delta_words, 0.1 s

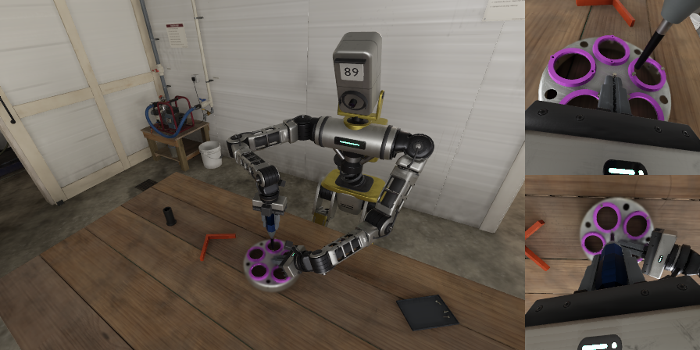R -14 662 701, 0 100 0, 94 0 -33, 33. L -6 805 658, -70 52 50, 58 1 81, 2. Base. Camera 854, -4 54 84, 100 7 0

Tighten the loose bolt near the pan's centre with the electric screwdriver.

R right 1 down 8 away 2 tipaway 0 close 10 L right 1 down 6 tipright 1 close 2 B500500500
